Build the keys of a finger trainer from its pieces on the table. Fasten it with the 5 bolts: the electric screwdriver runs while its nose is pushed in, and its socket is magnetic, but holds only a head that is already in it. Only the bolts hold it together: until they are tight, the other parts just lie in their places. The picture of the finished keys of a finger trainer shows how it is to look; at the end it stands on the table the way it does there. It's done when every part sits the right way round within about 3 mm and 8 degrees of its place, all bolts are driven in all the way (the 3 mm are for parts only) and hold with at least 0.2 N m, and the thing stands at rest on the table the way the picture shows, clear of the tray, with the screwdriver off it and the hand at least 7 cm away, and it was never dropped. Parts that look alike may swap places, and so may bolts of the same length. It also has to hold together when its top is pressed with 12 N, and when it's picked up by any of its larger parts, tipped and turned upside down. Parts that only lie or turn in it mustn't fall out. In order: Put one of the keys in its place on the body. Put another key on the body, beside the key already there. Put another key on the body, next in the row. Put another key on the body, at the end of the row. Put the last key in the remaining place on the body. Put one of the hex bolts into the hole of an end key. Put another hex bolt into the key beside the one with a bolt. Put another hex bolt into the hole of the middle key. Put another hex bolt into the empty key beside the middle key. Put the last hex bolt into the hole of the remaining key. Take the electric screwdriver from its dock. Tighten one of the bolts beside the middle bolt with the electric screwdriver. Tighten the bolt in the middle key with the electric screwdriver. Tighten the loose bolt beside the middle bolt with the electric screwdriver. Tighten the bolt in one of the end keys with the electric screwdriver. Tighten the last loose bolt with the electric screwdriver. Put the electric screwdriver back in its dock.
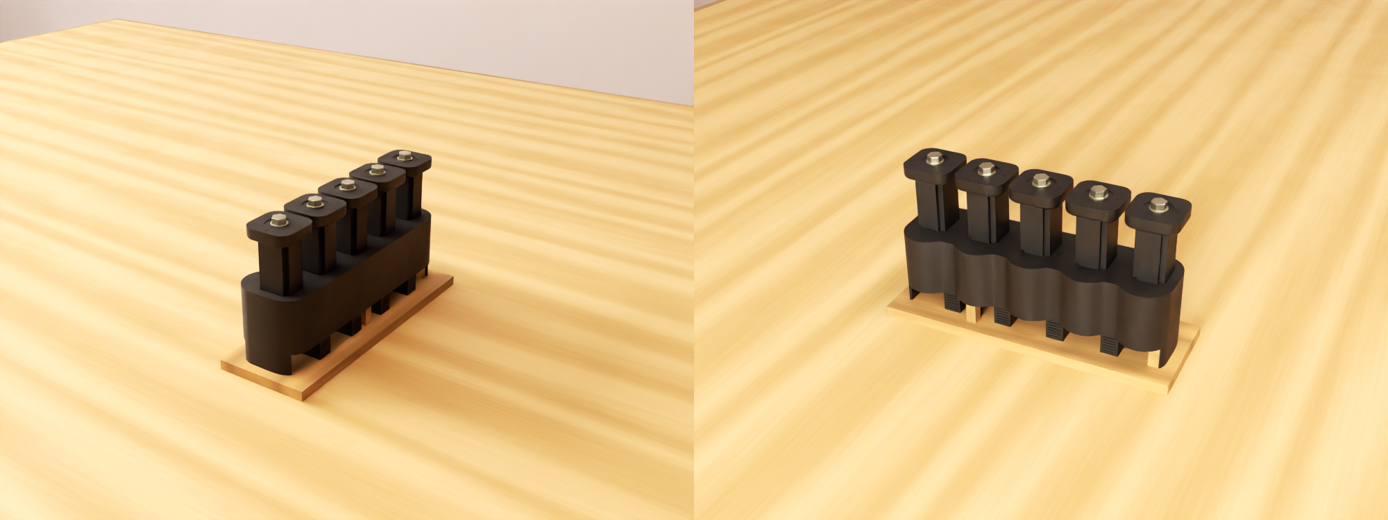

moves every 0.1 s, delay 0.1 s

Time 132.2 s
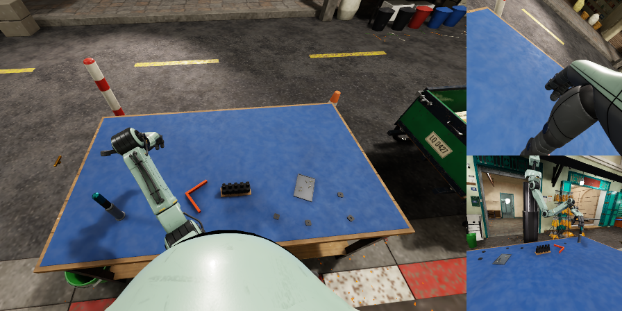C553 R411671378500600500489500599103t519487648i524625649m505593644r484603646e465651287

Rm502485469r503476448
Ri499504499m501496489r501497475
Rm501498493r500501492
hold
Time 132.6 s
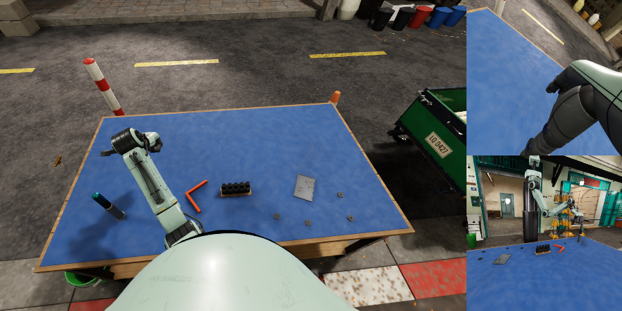C553 R411671378500600500490500599081t520487647i520621650m508553595r487548582e465651287

hold
hold
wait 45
R500499500t500501500i500494501
R500492499500499500500t500504501i500491501
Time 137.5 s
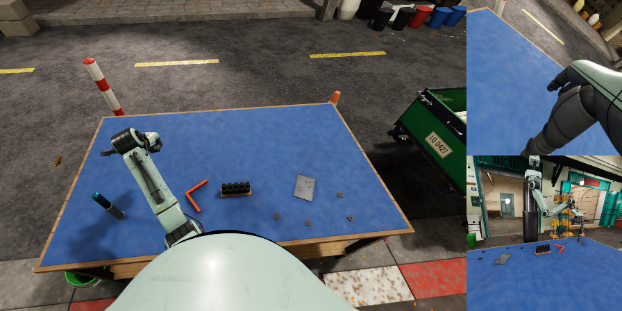C553 R411671378500600500489500599082t520487648i520625648m508552590r486549580e465651287

R501482498499497501500t500507501i500489501
R502482492498490502500t500510501i500490501
R504489484496481503500t500511500i500490500
R505499479495476505500t500511500i500489500
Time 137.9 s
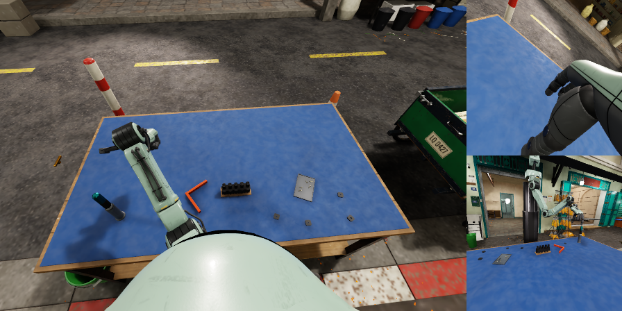C553 R411665375498600498478502598066t520496649i520611650m508552590r486549580e465651288

R506508477494473506500t500510500i500489494
R506515477494472506500t500509499i500489489
R505520477494472506500t500510494i501490484
R504526477494472506500t501511486i502492486
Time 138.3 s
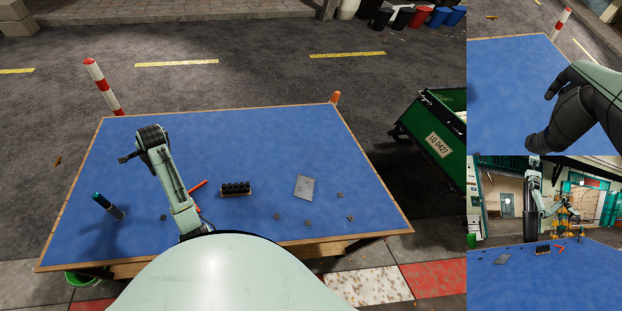C553 R413669365493599488441505580045t520509648i520595642m508552590r486549580e473655286

R504531477493472506500t502511482i502492492
R504537478493473506500t502509486i501497497
R504543479494474506500i501497500
R504548480495477505500t500504498i500498500
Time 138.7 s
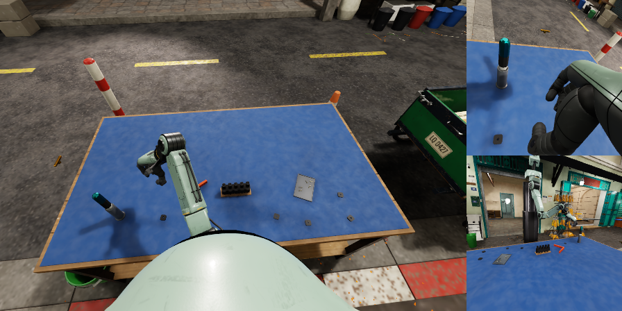C553 R415686353493597475410504543026t522524629i522587631m508552590r486549580e480657284

R502550482495480504500
R501551486496484504500
R501552489497488503500
R502553491498491502500t500502500
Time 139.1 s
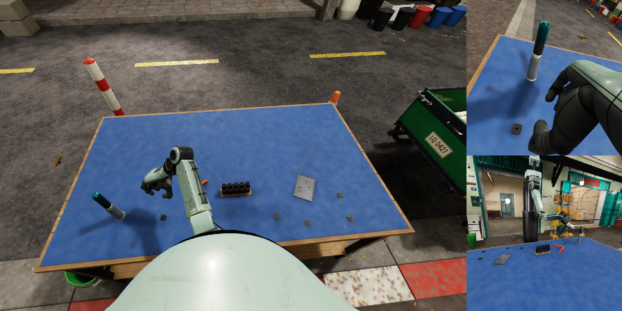C553 R416705347495595468402501521023t522526629i522585631m508552590r486549580e481657284

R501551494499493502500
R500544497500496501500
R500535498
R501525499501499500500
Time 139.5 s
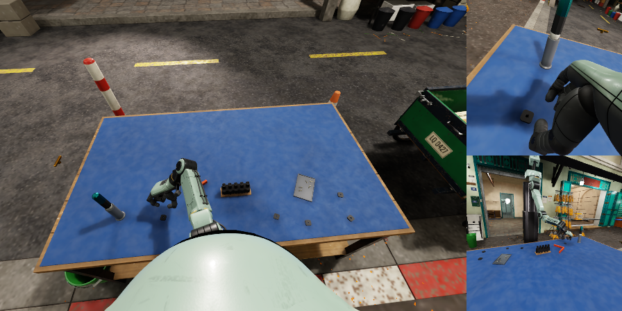C553 R416727344496594465401500511022t522528629i522585631m508552590r486549580e480655287

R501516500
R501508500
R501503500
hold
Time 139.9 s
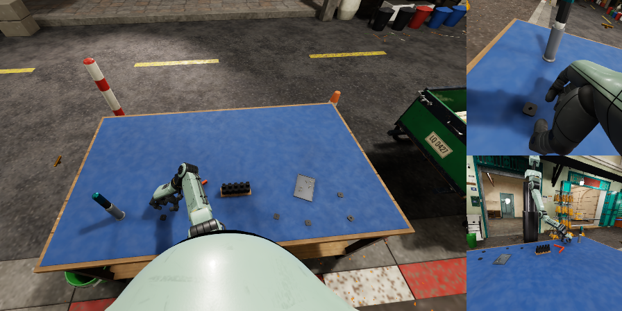C553 R416733344496594466401500511022t522528629i522585631m508552590r486549580e479654289

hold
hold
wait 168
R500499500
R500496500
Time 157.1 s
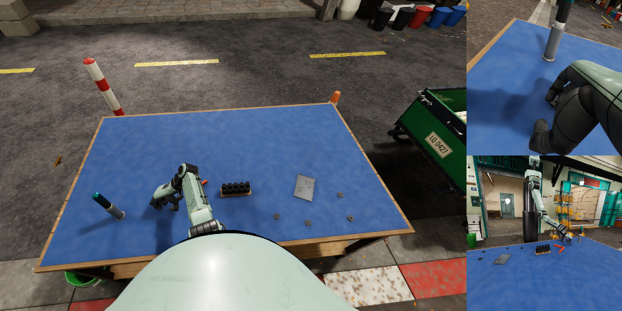C553 R416733344496594466401500511022t522528629i522585631m508552590r486549580e479654289

R500492500
R501488500
R503485499499502499500
R507483499498505497500
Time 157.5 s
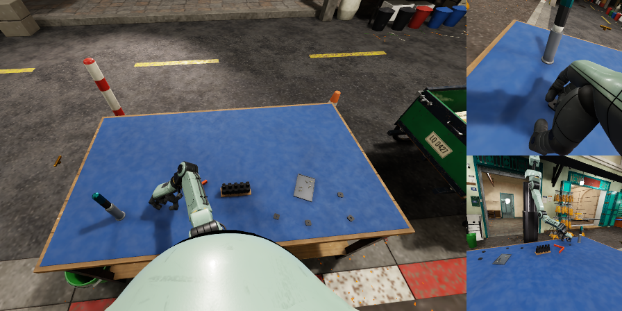C553 R416730344496594466401500511022t522528629i522585631m508552590r486549580e480655288

R514482500496508495500
R524485500494514491500
R531487499492519488500
R534490497491522487500
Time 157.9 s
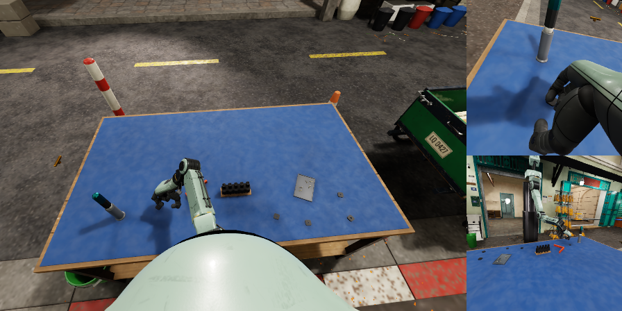C553 R423722344499592462403509524022t522528629i522585631m508552590r486549580e483658283

R536491497491523486500
R538494498492524486500
R539496499493525487500
R538498497493525487500
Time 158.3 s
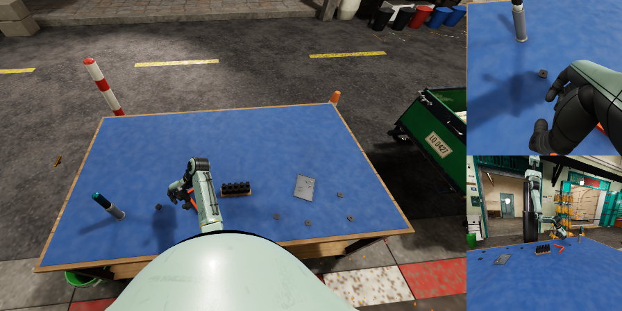C553 R439718343501587450422532554022t522528629i522585631m508552590r486549580e488661276

R537498497494526487500
R537497496495526488500
R538497495496526488500
R538498496497526488500
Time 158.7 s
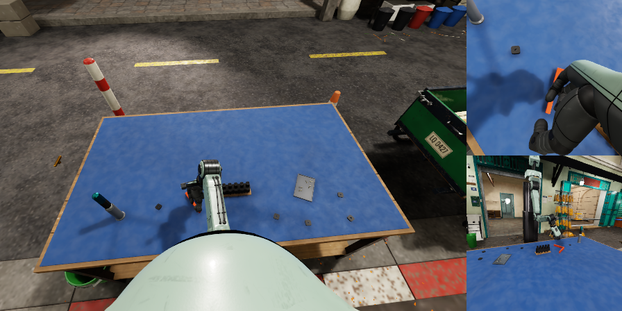C553 R456716341494582443456549575022t522528629i522585631m508552590r486549580e493664268

R538499497498526489500
R538500498498527489500
R537500497499527489500
R537500496500527490500
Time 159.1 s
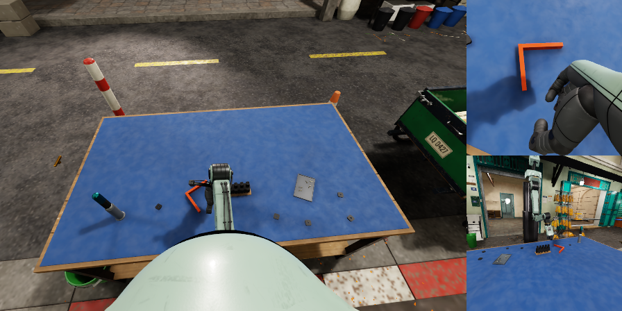C553 R472716340484582445498555583022t522528629i522585631m508552590r486549580e495665261

R537500495502527490500
R538501494502526490500
R538502494503526490500
R537502495504527490500
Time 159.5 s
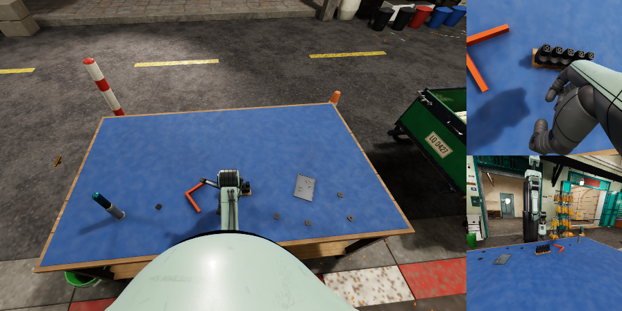C553 R489716338474586456540551576022t522528629i522585631m508552590r486549580e497667254

R536503494505527490500
R535503494506527490500
R535505493507526491500
R535506494508526491500
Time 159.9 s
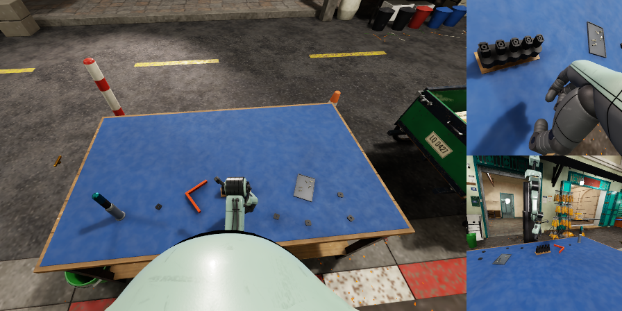C553 R505717337472593475575538555022t522528629i522585631m508552590r486549580e497667246

R536507495509526490500
R537507495509526490500
R536507494510526490500
R536509493511525490500
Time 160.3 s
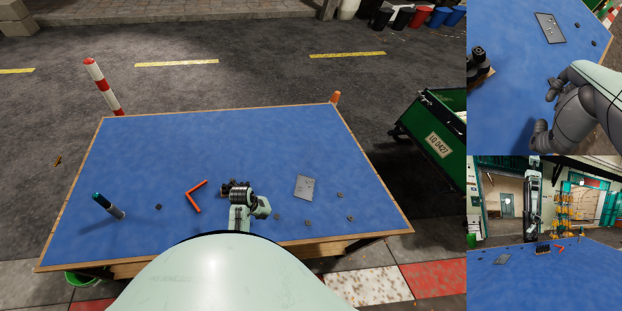C553 R521719335478598498595522524022t522528629i522585631m508552590r486549580e497667240

R535511494512524490500
R534513495513523490500
R531516495512521490500
R526520496511517492500
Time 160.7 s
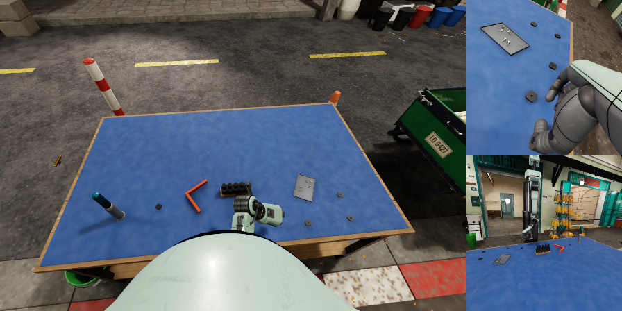C553 R538724334495598521599507489022t522528629i522585631m508552590r486549580e496667236

R519520497508513493500
R511517498505507496500
R505512500502503498500
hold
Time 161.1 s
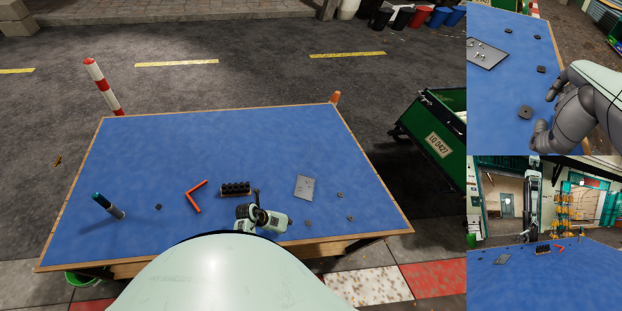C553 R547731332509594533596501470022t522528629i522585631m508552590r486549580e496667235

hold
R499501500
hold
hold
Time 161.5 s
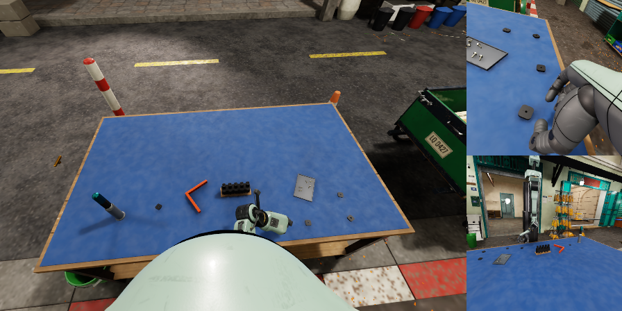C553 R548733332510594533595500469022t522528629i522585631m508552590r486549580e496667236

hold
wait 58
R503503504
R507508510
R509511514
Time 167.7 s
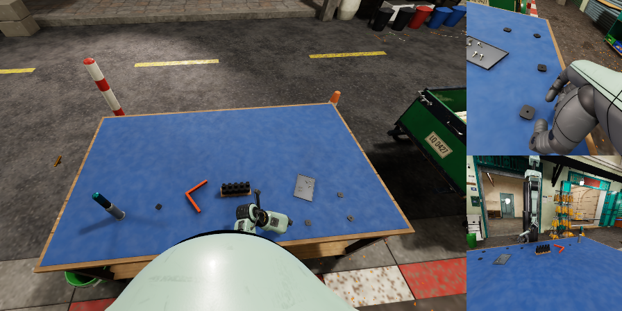C553 R549735335510594533595500469022t522528629i522585631m508552590r486549580e497667239

R509511514
R506511509
R502511503
R500510499
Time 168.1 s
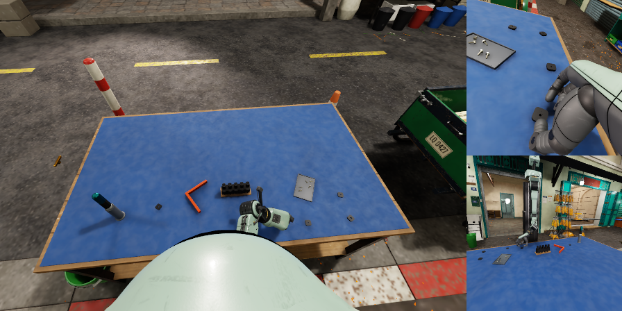C553 R551739339510594532595500469022t522528629i522585631m508552590r486549580e497667243

R499507500
R499505501
R500503501
R501502500
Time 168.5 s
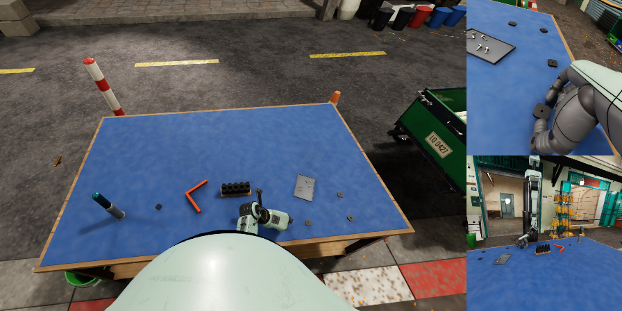C553 R551742339510594533595500469022t522528629i522585631m508552590r486549580e498667245

hold
hold
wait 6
Rt500502500i500497500
Rt500505500i501495500
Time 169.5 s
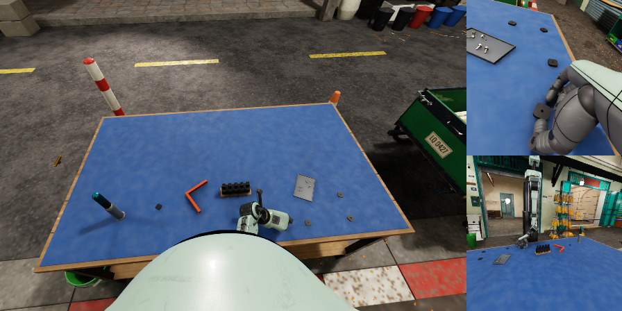C553 R552743339510594533595500469021t522528629i522584631m508552590r486549580e498667245

Rt500509500i501495500
Rt500509500i501495500
Rt500501500i500495500
Rt500499500i500495500
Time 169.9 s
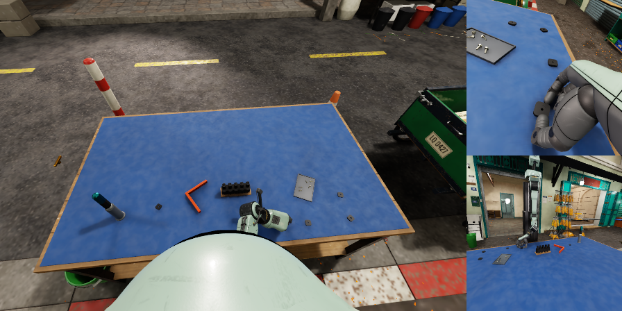C553 R552743339510594533595500469010t522536629i523579631m508552590r486549580e498667245

Rt500496499i500498499
R500501500t500500498i500498498m500500496r500500497
Ri500499498
Rt501504499i501496499m500500496r500500496
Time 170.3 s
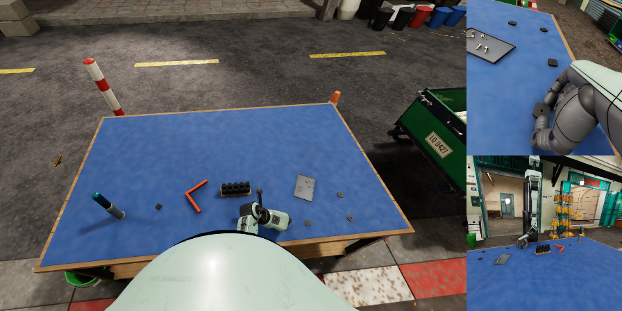C553 R552743339510594533595500469011t522533628i524576630m508552587r486549578e498667245

Rm500500496r500500497
Rm500500496r500500497
Rm500500496r500500497
Rm500500496r500501497
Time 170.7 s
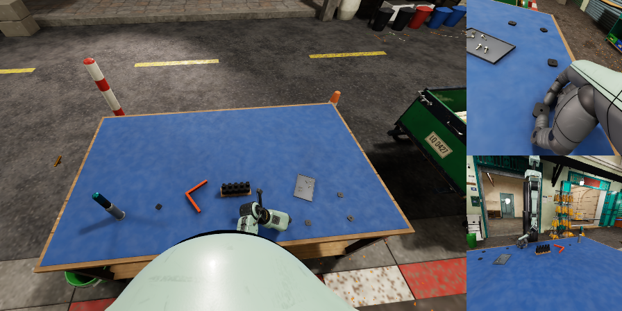C553 R552743339510594533595500469010t523535629i524575630m508553582r486549574e498667245

Rm500500496r500501497
Rm500501497r500501497
Rm500501498r500501497
Rt499502499r500501498
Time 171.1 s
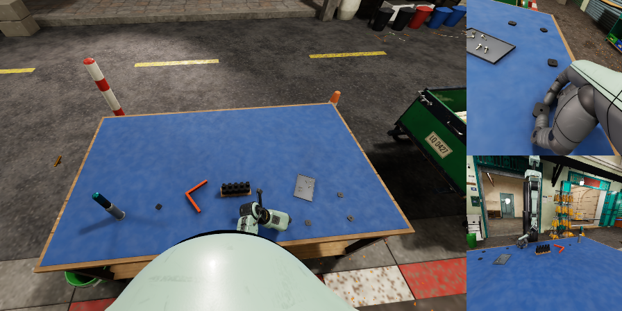C553 R552743339510594533595500469010t523535629i524576630m508553578r486550570e498667245

Rr500501499
R500498500
R500489501t500502499
R499478502500498500500i500496498
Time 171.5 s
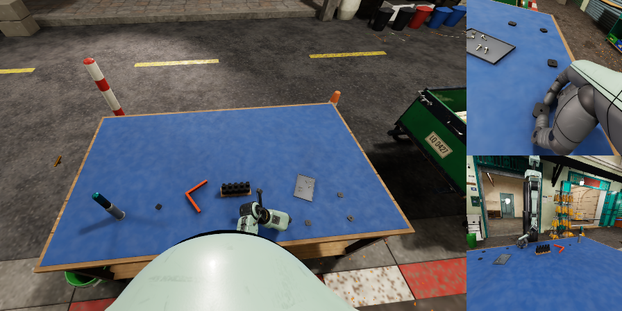C553 R552742339510594533595500469010t522535629i524576631m508554577r486551569e498667245

R496468505500494500500
R494464508499489500500
R491468510499485500500
R490475512499483500500
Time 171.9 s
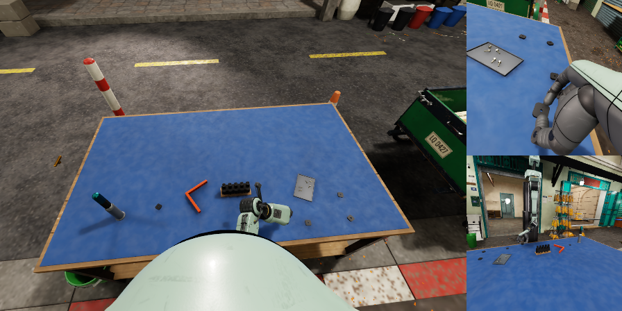C553 R549728342506594533598500481010t523535629i524575630m508554577r486551569e497667241

R489480513498482500500
R489483513498481500500
R489486512499481501500
R489488512499482501500
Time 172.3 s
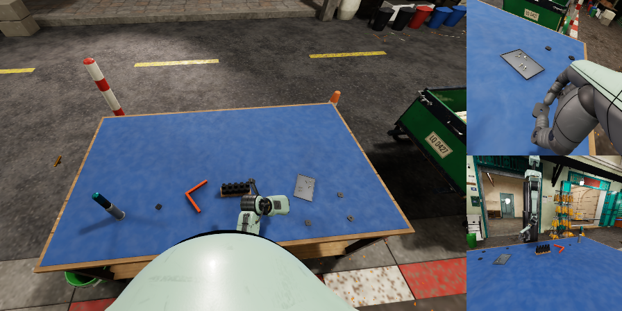C553 R544719347497595530600500510010t523535629i524575630m508554577r486551569e496667239

R489490512499482500500
R490491513499482500500
R490492513499482501500
R489493513499482501500
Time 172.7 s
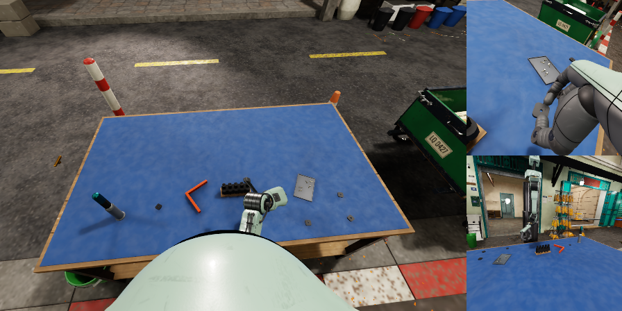C553 R539715352489596526593501537010t523535629i524575630m508554577r486551569e496667239

R489494513499482500500
R489495513499482500500
R489496512499482501500
R490497512499482501500
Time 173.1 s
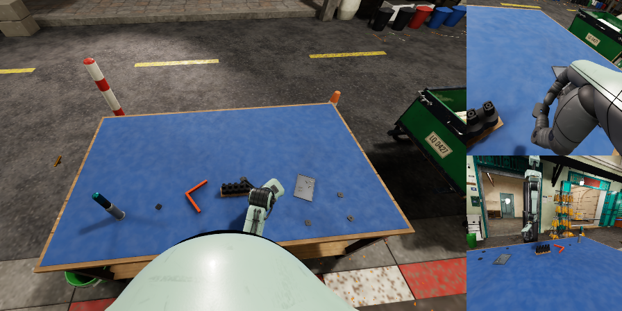C553 R533712358482596520579502561010t523535629i524575630m508554577r486551569e497667242

R490498512498482500500
R489498513498482500500
R489499513499482501500
R489499513499482501500
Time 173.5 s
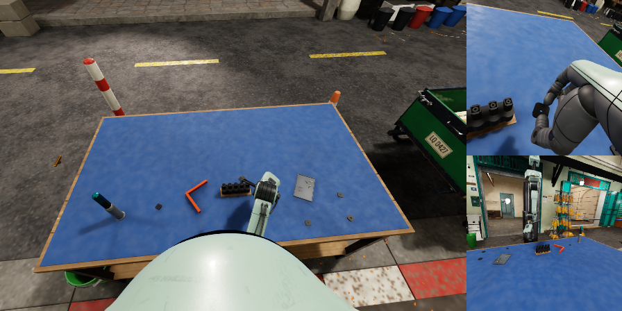C553 R528711363477597512559504581010t523535629i524575630m508554577r486551569e499667248

R489500513499482501500
R488501513499482500500
R488503512498482500500
R489504513498482501500t499502498
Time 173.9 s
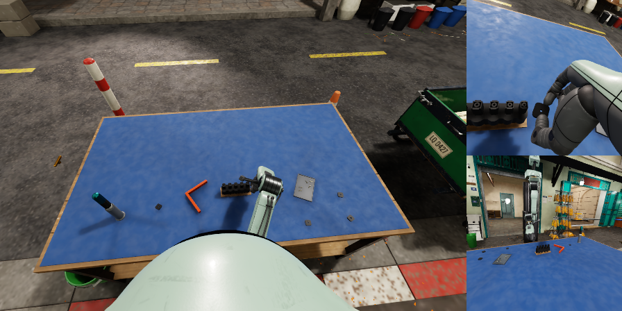C553 R523712369475597503534506594010t523535629i524575630m508554577r486551569e502666255

R489504513499483501500
R489505513499484501500
R491507510499486500500
R493508508499489500500
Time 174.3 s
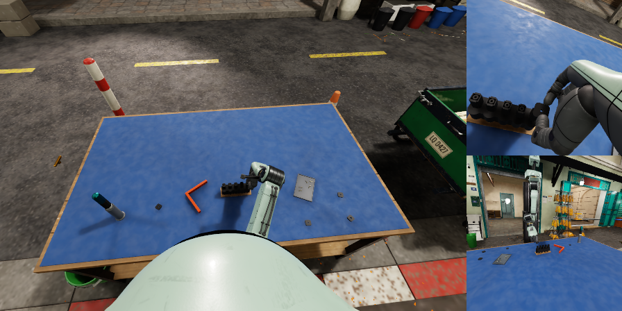C553 R518714374475597494509508599010t522535629i524576630m508554577r486551569e505664265

R495509505499493501500
R498509502500496500500
R499505501
hold
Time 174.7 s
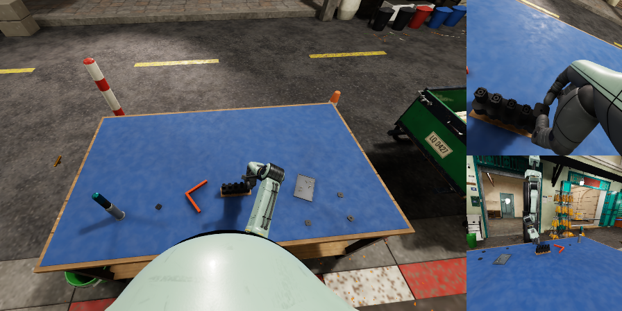C553 R516718376476597491498509600010t522535629i524576630m508554577r486551569e507663269

hold
hold
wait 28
R497500500499500501500
R492501501
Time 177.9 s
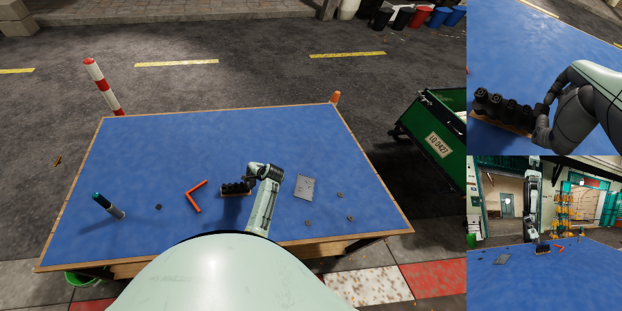C553 R516718376476597491499509600010t522535629i524576630m508554577r486551569e506663269

R489503501498500500500
R488504501498500500500
R489504502499500501500
R492504501499500501500
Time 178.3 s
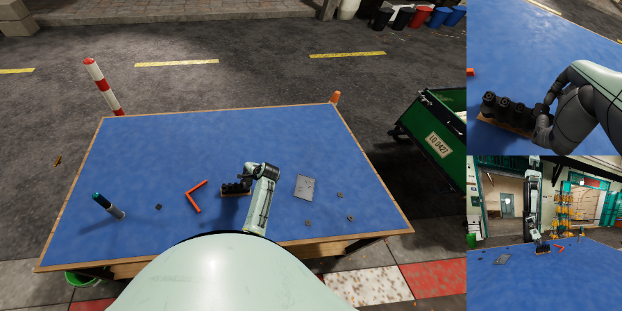C553 R511720376475596488499512599010t522535629i524576630m508554577r486551569e506663270

R495504500
R499504499
R501504498
R501503499
